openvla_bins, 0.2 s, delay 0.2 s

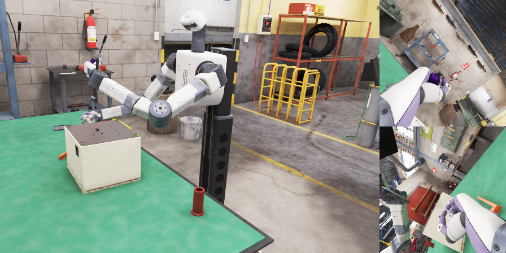R -483 -53 1555, 70 2 -71, -70 19 -69, 0, tips 17 40 106, 19 52 108, 6 44 68, -10 41 61, -22 40 55. L -452 -319 1533, 27 -38 88, 95 24 -19, 0, tips 36 -63 103, 20 -37 69, 5 -36 69, -9 -32 65, -21 -30 62. Base. Camera 655, 5 -94 -32

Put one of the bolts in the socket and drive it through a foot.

129 120 125 126 123 125 1 128 128 128 128 128 128 128 128 128 128 128 128 128 128 128 128 136 131 128 129 128 0 128 128 128 128 128 128 128 129 127 128 128 128 128 128 128 128 128 128
